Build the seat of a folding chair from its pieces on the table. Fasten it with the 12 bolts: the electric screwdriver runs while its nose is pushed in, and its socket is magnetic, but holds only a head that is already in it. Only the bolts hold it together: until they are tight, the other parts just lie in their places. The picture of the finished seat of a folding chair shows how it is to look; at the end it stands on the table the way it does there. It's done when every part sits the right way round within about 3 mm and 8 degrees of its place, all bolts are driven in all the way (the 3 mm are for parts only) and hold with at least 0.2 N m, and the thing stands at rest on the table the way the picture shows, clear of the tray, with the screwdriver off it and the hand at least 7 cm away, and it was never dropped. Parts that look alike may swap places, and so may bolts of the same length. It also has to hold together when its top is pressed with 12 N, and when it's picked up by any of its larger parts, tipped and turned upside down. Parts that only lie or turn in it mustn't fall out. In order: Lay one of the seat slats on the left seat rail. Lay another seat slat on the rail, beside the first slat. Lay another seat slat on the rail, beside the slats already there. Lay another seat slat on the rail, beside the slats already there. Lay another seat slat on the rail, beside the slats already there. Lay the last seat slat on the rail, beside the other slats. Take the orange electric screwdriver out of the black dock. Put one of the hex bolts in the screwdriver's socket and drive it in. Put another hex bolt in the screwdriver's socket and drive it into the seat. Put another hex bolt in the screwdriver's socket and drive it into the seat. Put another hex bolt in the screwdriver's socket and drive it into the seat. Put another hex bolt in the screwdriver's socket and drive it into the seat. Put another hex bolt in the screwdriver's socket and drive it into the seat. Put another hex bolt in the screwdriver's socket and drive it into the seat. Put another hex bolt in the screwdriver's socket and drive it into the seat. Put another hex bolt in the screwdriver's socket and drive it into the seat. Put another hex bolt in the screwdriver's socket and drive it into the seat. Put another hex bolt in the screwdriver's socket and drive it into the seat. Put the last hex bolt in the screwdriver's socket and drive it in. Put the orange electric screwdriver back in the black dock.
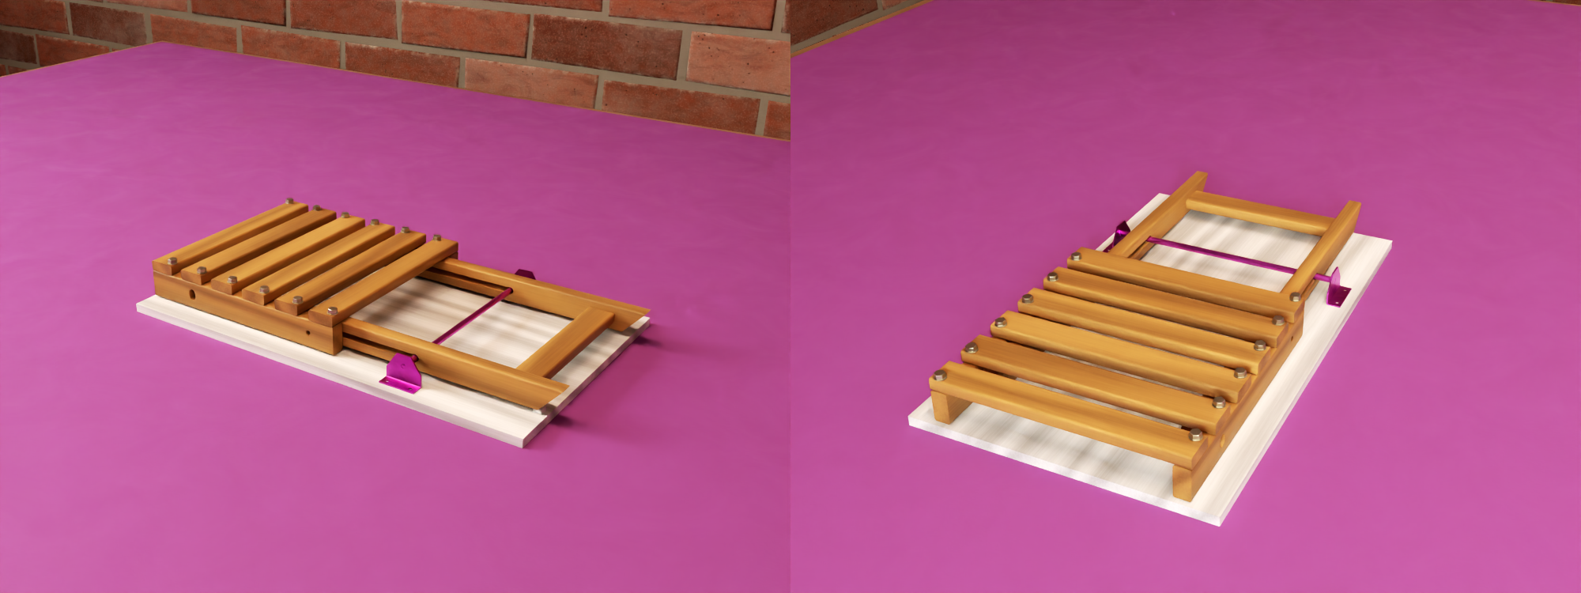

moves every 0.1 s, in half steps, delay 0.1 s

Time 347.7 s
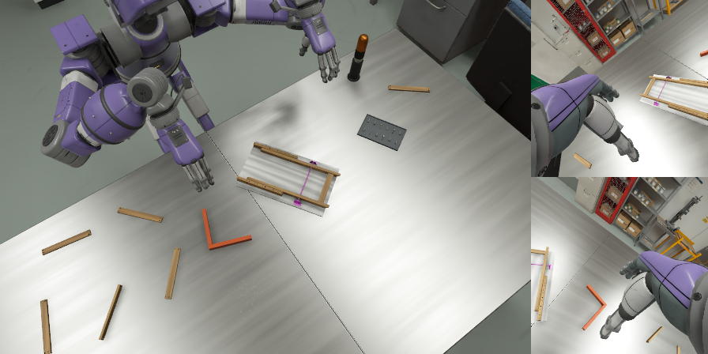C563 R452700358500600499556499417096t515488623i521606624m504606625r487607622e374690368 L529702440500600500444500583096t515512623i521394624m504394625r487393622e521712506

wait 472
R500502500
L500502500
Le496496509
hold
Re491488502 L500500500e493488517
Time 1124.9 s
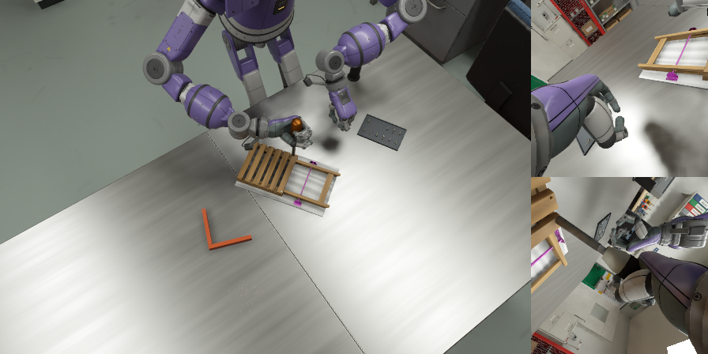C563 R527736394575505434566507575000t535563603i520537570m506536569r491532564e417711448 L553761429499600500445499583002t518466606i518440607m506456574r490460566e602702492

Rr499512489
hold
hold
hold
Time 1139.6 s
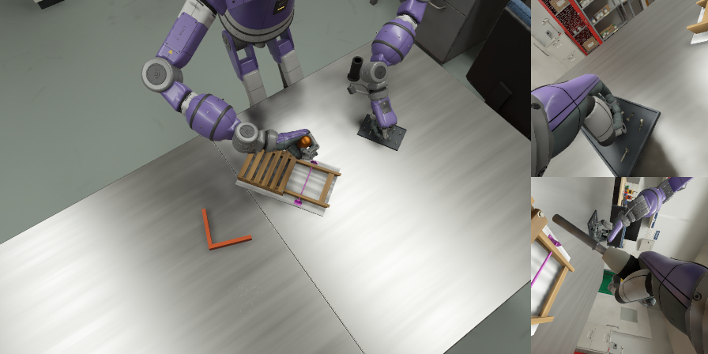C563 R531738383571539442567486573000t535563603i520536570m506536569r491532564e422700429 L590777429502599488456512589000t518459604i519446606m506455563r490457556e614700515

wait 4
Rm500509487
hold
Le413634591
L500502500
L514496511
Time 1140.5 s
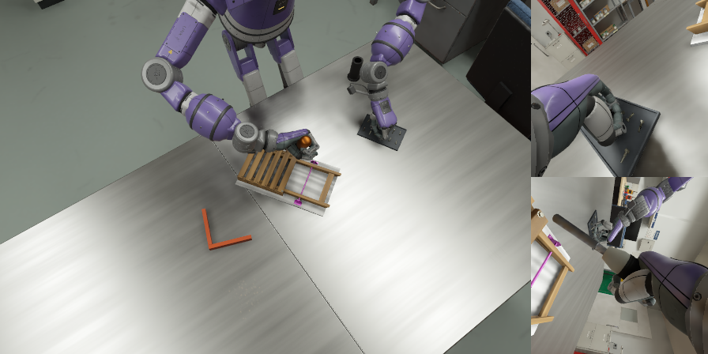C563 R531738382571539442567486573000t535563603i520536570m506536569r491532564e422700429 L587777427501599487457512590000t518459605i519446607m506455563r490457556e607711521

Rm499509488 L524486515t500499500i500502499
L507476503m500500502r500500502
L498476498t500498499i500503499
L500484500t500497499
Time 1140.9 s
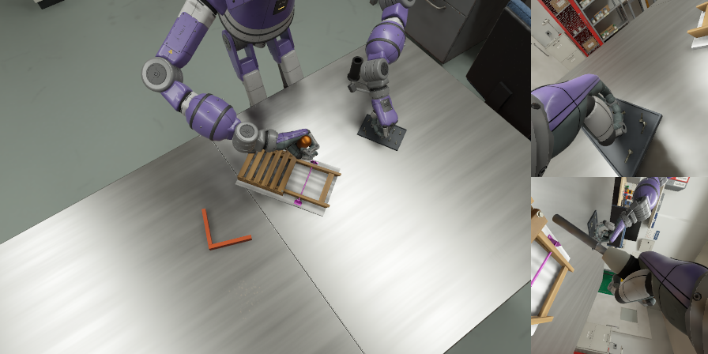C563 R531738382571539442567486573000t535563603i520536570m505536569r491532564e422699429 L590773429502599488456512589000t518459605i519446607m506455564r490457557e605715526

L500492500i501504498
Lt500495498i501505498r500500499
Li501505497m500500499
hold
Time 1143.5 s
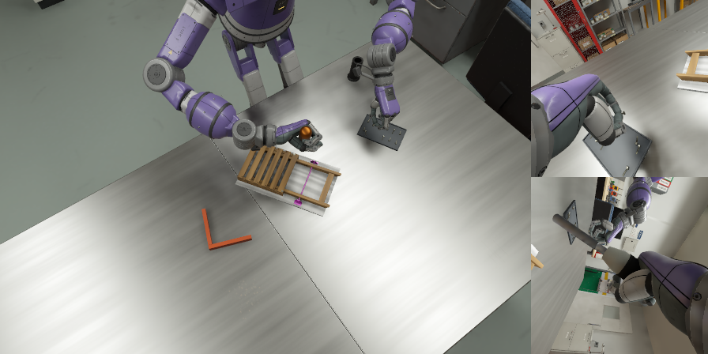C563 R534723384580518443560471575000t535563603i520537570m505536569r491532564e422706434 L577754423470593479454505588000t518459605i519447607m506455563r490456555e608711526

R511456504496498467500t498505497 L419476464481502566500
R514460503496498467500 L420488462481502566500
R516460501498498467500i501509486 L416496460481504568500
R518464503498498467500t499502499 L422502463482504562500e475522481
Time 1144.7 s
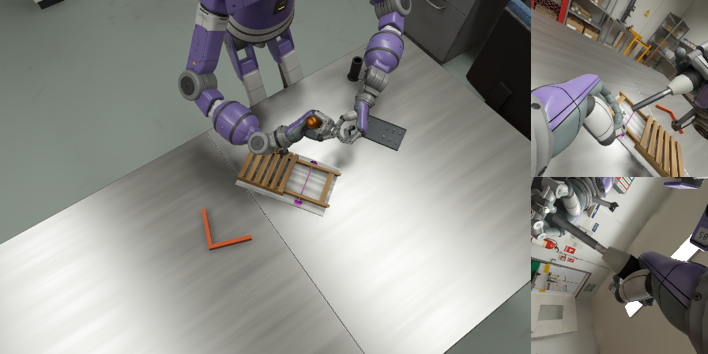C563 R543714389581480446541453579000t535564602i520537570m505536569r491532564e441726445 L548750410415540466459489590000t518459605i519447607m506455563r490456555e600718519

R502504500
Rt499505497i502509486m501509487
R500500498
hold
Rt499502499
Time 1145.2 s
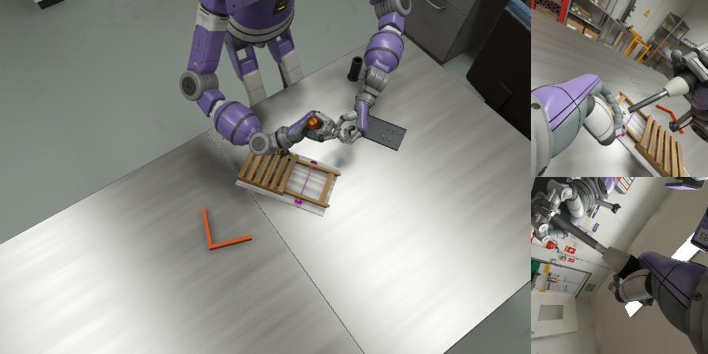C563 R544715388582480446541453578000t535564602i520537570m506536569r491532564e441726444 L548750410415540466459489590000t518459605i519447607m506455563r490456555e600718519

hold
hold
Rt499502499
Rm500509487 Li501504498
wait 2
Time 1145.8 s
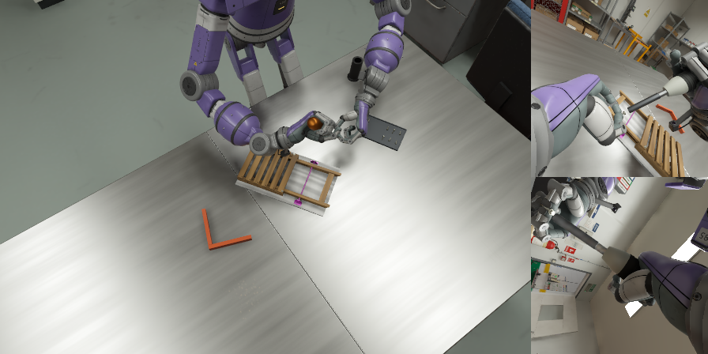C563 R544715388582480446541453578000t535563603i520537570m506536569r491532564e441726444 L548750410415540466459489590000t518459605i519447607m506455563r490456555e600718519

hold
Ri501509486m499510488
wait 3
Rr498512491
Rt499503498
Rt499504498
R500500500502498500500m500509487r499512490
R500502502503496496500
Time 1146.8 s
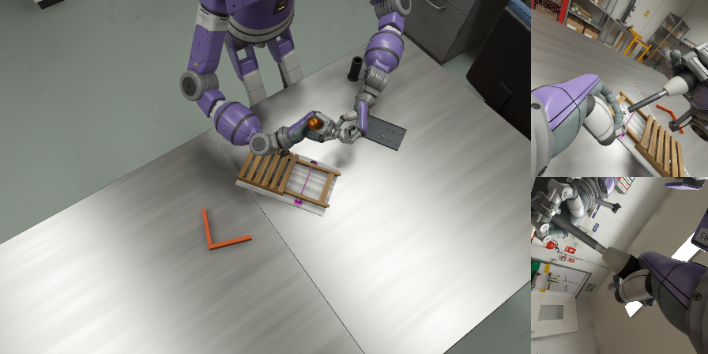C563 R544715388582480446541453578000t535563603i520537570m505536569r490532564e441726444 L548750410415540466459489590000t518459605i519447607m506455563r490456555e600718519

R501504504503496494500t498505497
R501504504
R502504502504504501500
R498506498509514506500t499503498
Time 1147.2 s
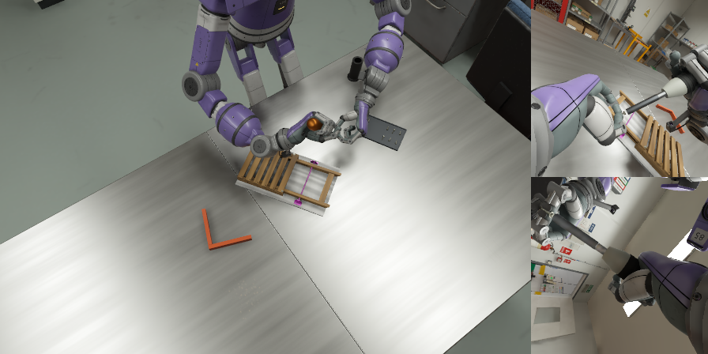C563 R544715389582478447538451579000t535564603i520537570m505536569r491532564e443727445 L548750410415540466459489590000t518459605i519447607m506455563r490456555e600718519

R499506496511518508500t499502499
R498504498507510505500
R502500500498496500500m501509487r499512490
R505498507489480492500 Lt500494496
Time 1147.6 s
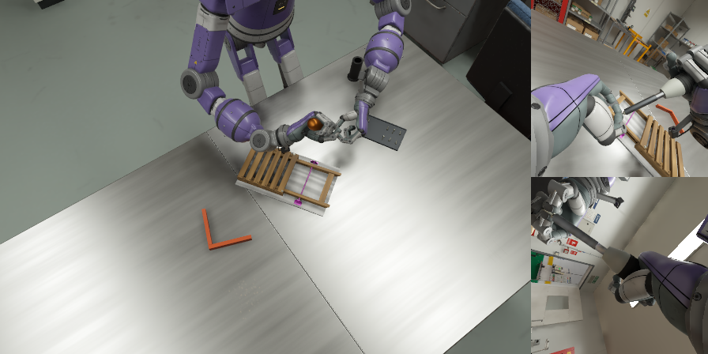C563 R544717388578483440546449573000t535563603i520537570m505536569r491532564e441727448 L548750410415540466459489590000t518459605i519447607m506455563r490456555e600718519

R506494511486474489500
R506494511487476491500i502509486
R505494507493484497500
R504500501500498502500 L500498500
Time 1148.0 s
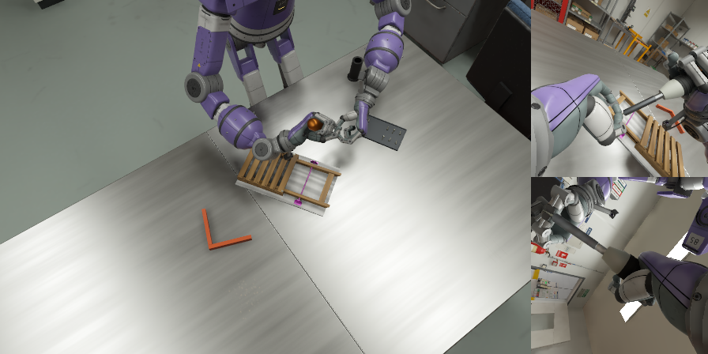C563 R545716391585473454530454583000t535563603i520537570m506536569r491532564e446726442 L548750410415540466459489590000t518459605i519447607m506455563r490456555e600718519

R501504494509514506500m500509487
R498508491516524511500
R494508491518526512500
R493506495513520509500
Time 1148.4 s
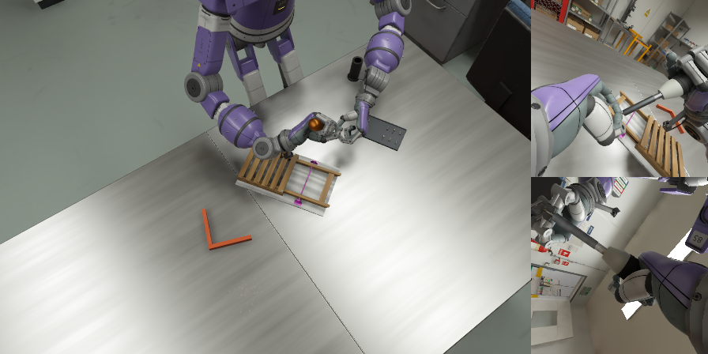C563 R545717389580481443542450575000t535563603i520537570m506536569r491532564e442727447 L548750410415540466459489590000t517459605i519446607m506455563r490456555e600718519

R496504499504508503500
R503498505494490497500
R505496507491482494500m499509487
R503496505493488495500i501509486 Lt502494496
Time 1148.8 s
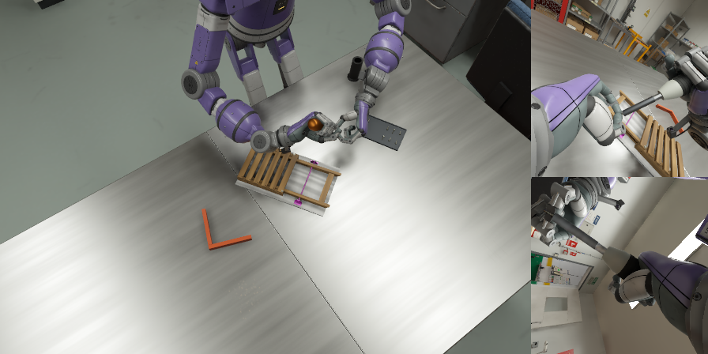C563 R545717389580480444541450576000t535563603i520537570m506536569r491532564e443727446 L548750410415540466459489590000t517459605i519446607m506455563r490456555e600718519

R502498502498496498500
Rr499512490
hold
hold
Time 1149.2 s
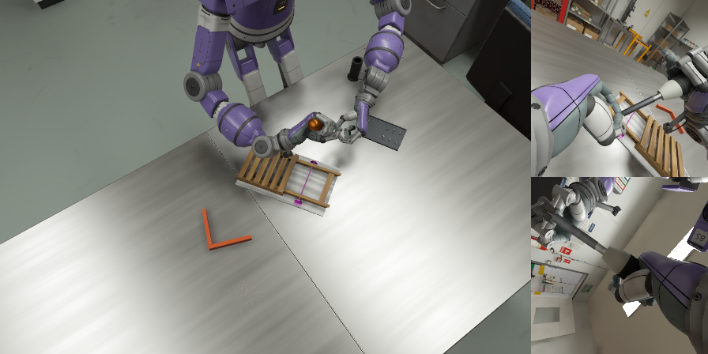C563 R545717390582478447537451579000t535563603i520537570m505536569r491532564e444727445 L548750410415540466459489590000t518459605i519446607m506455563r490456555e600718519

hold
hold
hold
hold
Rm500510488
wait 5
Ri502509486
hold
Rm501509487
hold
hold
hold
hold
Rm500509487
hold
Ri501509486
hold
Rm499510488
hold
hold
Rr499512489
Lt502494496
hold
hold
hold
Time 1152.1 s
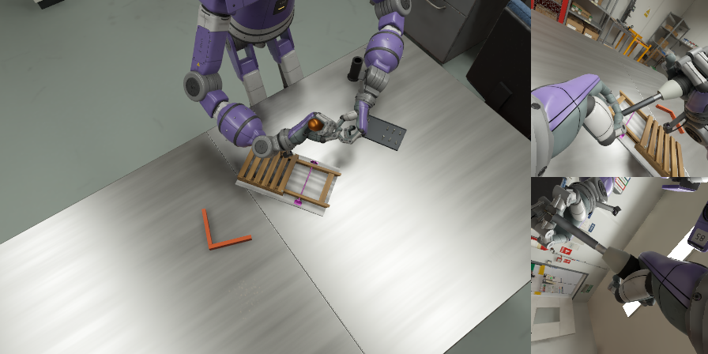C563 R545717390582478447537451579000t535563603i520537570m505536569r491532563e444727445 L548750410415540466459489590000t518459606i519447607m506455563r490456555e600718519

hold
Li500504499
Rm500509487
Rr498512490
hold
hold
hold
hold
Rt499503498
Rt499504498i502509486
Rt499504497r499512491
Rt499503498
hold
Rt499502499
Rm501510488
hold
hold
hold
Ri501509486r499512491
Rm500509488
hold
hold
Rm499509487
hold
hold
hold
hold
Rr500512491
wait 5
Rr499512490
Rm500510488
Lt501493495
hold
hold
hold
Rr498512491
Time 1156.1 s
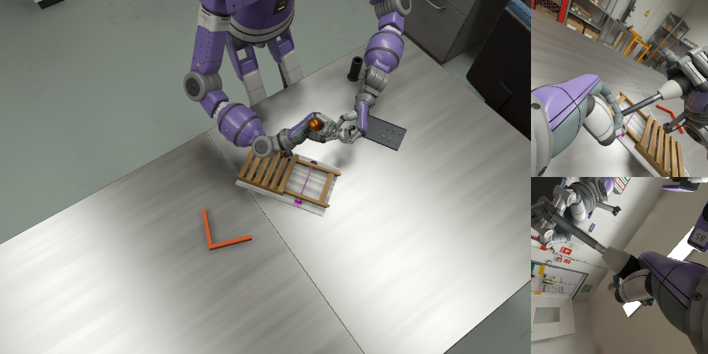C563 R545717390582478447537451579000t535563603i520536570m505535569r491532563e444727445 L548750410415540466459489590000t518459606i519447608m506455563r490456555e600718519

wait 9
Rm500509487
Rr499512490
hold
hold
hold
Rt499503498
Rt499504498
hold
Rt499503499r500512491
Rt499502499
hold
Lt500496497i500502499
Rr499512491 Lt500499500i500501500
Lt500501500i500499500
L502500500t500502500i500498500
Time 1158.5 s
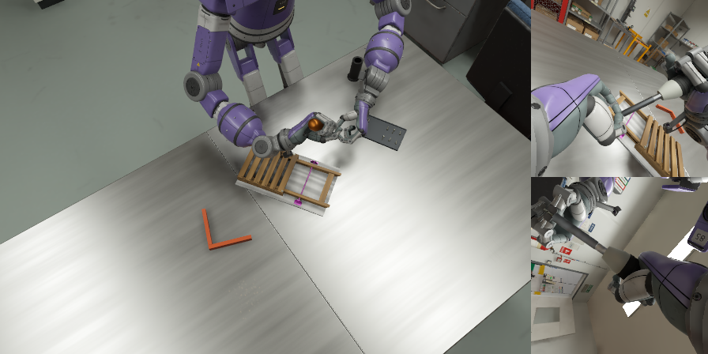C563 R545717390582478447537451579000t535563603i520537570m505536569r491532563e444727445 L548750410415540466459489590000t518460606i519447608m506455563r490456555e600718519

R498498500 L506500503t500501500i500499500
R496492497 L513496505t500501500i500499500
R491486494499500504500 L515492505501502496500t500504500i499496500
R480484488494502509500 L514494503501502492500t500505500i499495500m500501505r500502504
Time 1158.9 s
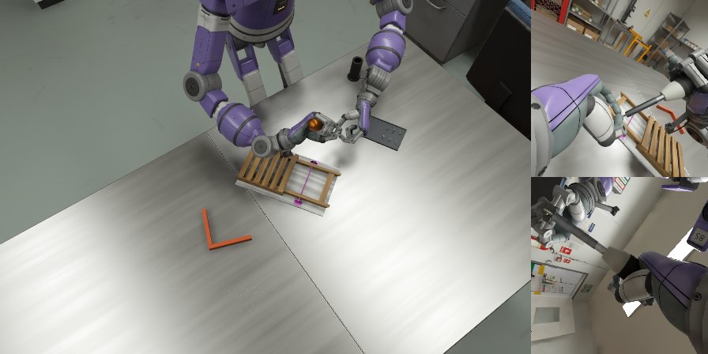C563 R544715389582478447538451579000t535563603i520537570m506536569r491532563e443727445 L550749411415541466459489590000t518462606i519444608m506455563r490456555e602717520

R467486481487506516500r498512491 L506500499503504484500m500502507r500503506
R452490475479510525500 L493504493504508476500m500502507r500502507
R439496470471514533500 L483506484506510471500m500500503r500501506
R429506466464518542500 L474512477507510465500m500500502
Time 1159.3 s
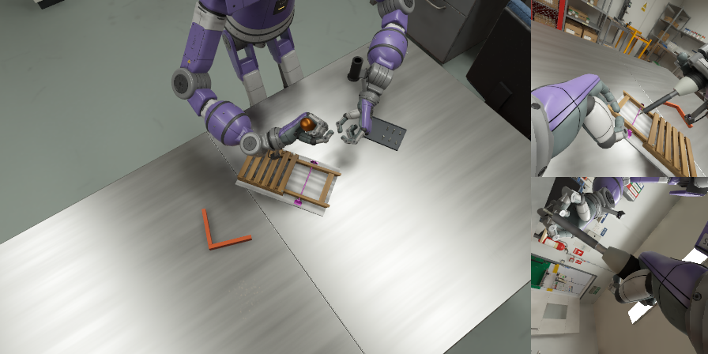C563 R535714384581483444550470581000t535563603i520537570m505536569r491532563e432720442 L550750409421554472462493592002t518466606i518440608m506458570r490459563e601716517

R427514464460518547500 L470518474507512463500m500500502r500500503
R429524464460518547500 L468522476507512463500m500500502
R433532465463518546500 L468524476507512463500m500500502r500500501
R444540471469516537500 L466528477509512463500e476496445
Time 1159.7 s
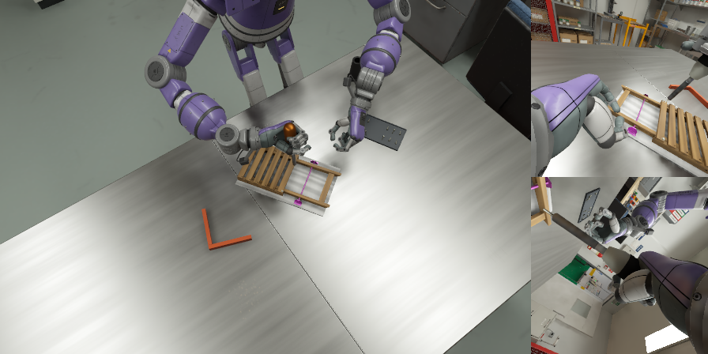C563 R520719377577493437563512577000t535563603i520537570m505536569r491532563e417706441 L544756405436574481469497595002t518466606i518440608m506458572r490459566e596717507

R461542478479510526500 L468524478507510465500m500499502
R480538488489506516500 L469522480506510467500
R491530494494504509500r499512490 L472520485505508472500
R498524500 L483514491504506480500
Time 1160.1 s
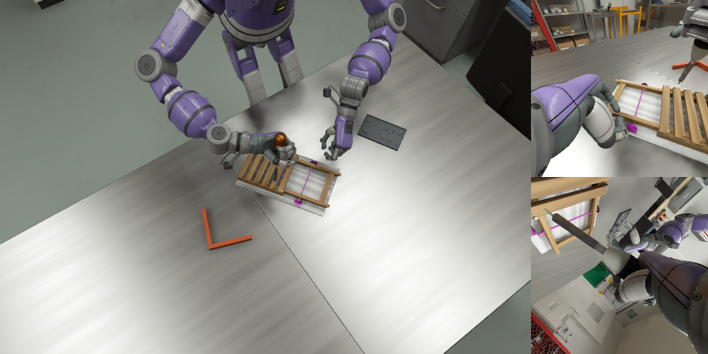C563 R514728373575495434565529571000t535563603i520537570m505536569r491532563e414704441 L538761401455589489476500597003t518466606i518440608m507457574r490460566e591716497

R500518502 L489510496502504488500
R500510502502500502500 L494504497501502494500
R500504500
R500502498 L500498502
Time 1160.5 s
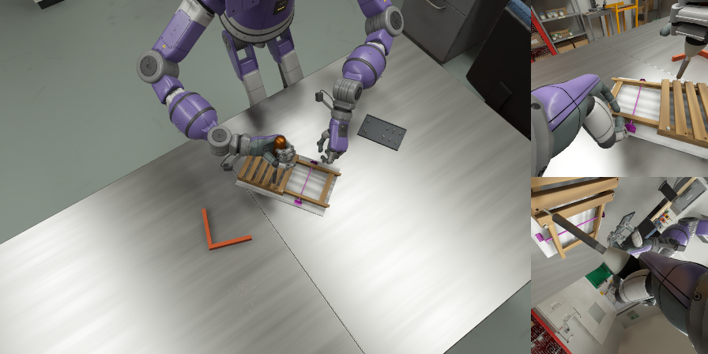C563 R514730374575495434565529571000t535563603i520537570m505535569r491532563e415705442 L537762400459590490477500597003t518466606i518440608m507457574r490460566e589716494

hold
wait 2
Rm500510488
hold
hold
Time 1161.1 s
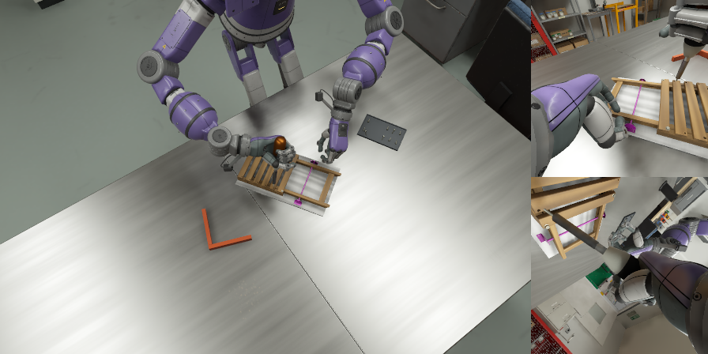C563 R514730374575496434565529571000t535563603i520537570m506536569r491532563e415705442 L537762400458590490477500597003t518466606i518440608m507457574r490460566e589716495

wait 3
Rr500512491
hold
hold
Rr499512491
hold
hold
R498498500
R501494496
R501492492500500502500
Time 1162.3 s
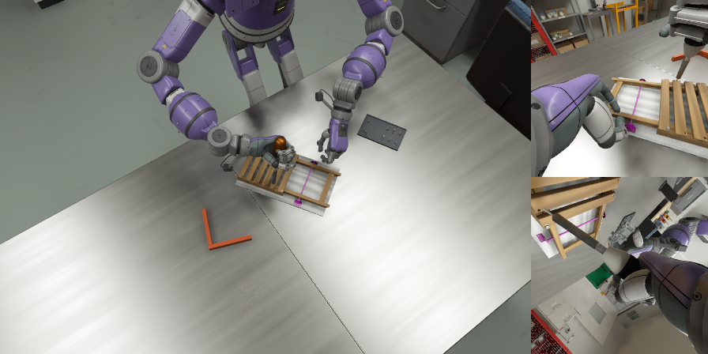C563 R514729373575496434565529571000t535563603i520537570m506536569r491532563e415705442 L537762400458590490477500597003t518466606i518440608m507457574r490460566e589716495

R503494493
R503500496m500509487
R500502500r498512490
R498500500500500500500
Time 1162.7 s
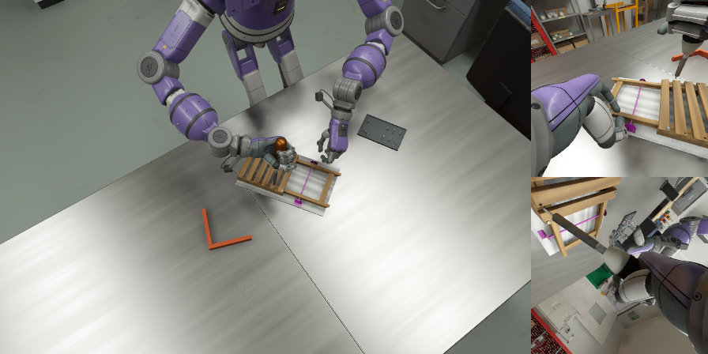C563 R515729372575496434564530570000t535563603i520537570m506536569r491532563e416705441 L537762400458590490477500597003t518466606i518440608m507457574r490460566e589716495

hold
hold
hold
hold
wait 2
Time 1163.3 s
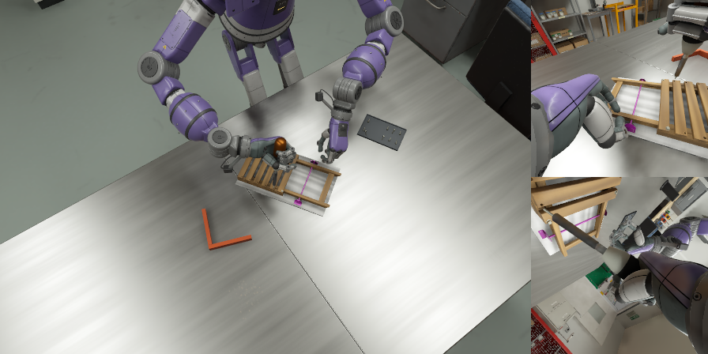C563 R514729372575495434565530570000t535563603i520537570m506536569r491532563e416705441 L537762400458590490477500597003t518466606i518440608m507457574r490460566e589716495

Rr499512491
hold
hold
hold
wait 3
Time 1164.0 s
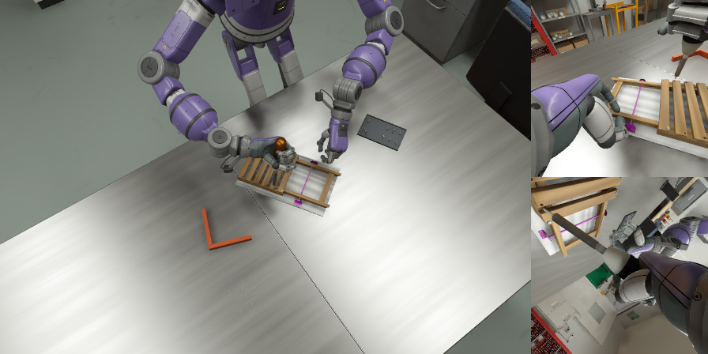C563 R514729372575495434565530570000t535563603i520537570m506536569r491532563e416705441 L537762400458590490477500597003t518466606i518440608m507457574r490460566e589716495

Rm499509487
R502500502
R502504502
R502508502
R500508500
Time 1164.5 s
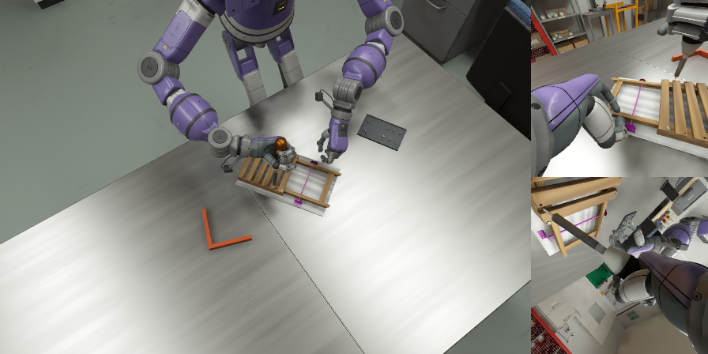C563 R515730373575495434565530570000t535563603i520537570m505536569r491532563e416706441 L537762400458590490477500597003t518466606i518440608m507457574r490460566e589716495

R500506500
R500504500
R500504500
hold
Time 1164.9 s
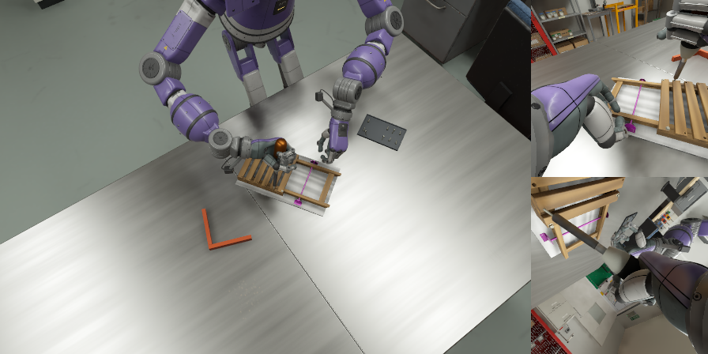C563 R515731372575495434565530570000t535563603i520537570m505536569r491532563e417707441 L537762400458590490477500597003t518466606i518440608m507457574r490460566e589716495

R502500502m500510488
R502500502
R498502498504500499500
R492500486513500496500
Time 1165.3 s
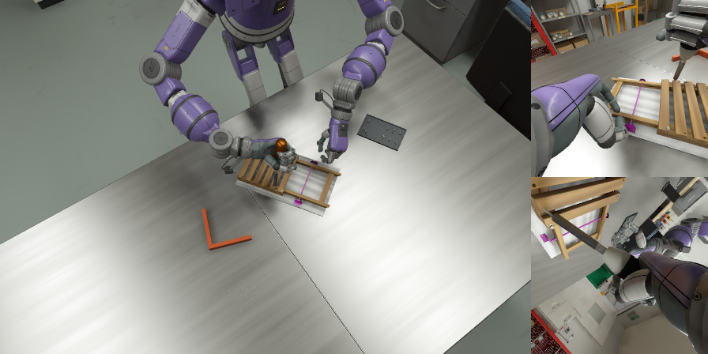C563 R515732372575495434565529570000t535563603i520537570m505536569r491532563e417707441 L537762400458590490477500597003t518466606i518440608m507457574r490460566e589716495

R490500476522500494500
R490500470524500492500t499503498m500509487
R488502469524500490500
R487500471524502490500 L500500500
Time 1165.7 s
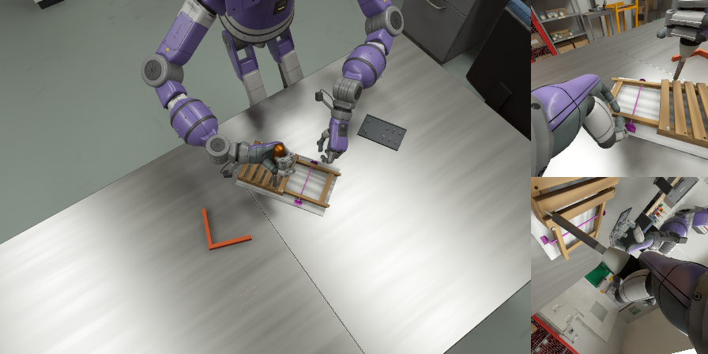C563 R512732367575501434566514574000t535563603i520537570m505536569r491532563e420707438 L537762400458590490477500597003t518466606i518440608m507457574r490460566e589716495

R490500476520502494500
R495500485
hold
R500500500502500500500
